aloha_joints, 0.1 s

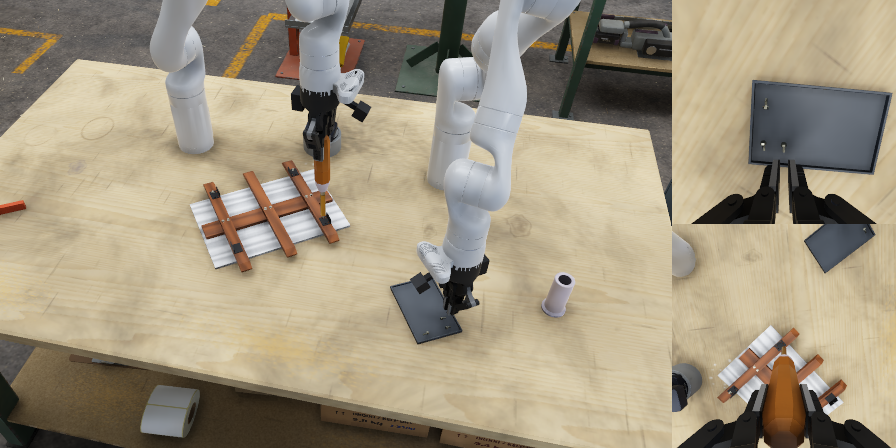R joints 74 26 24 86 -11 71 35, 307 74 252, 0 1 -100, 99 -12 0, 30. L joints -19 39 -19 109 21 35 41, 485 375 49, 0 0 -100, -82 -58 0, 8. Camera 1254 307 1014, -69 -15 -71, -21 98 0
[-0.334, 0.684, -0.334, 1.901, 0.374, 0.616, 0.718, 0.09, 1.290, 0.446, 0.416, 1.496, -0.190, 1.237, 0.608, 0.36]

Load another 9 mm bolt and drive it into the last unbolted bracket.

[-0.334, 0.684, -0.334, 1.902, 0.374, 0.616, 0.718, 0.11, 1.290, 0.445, 0.416, 1.494, -0.190, 1.240, 0.607, 0.00]
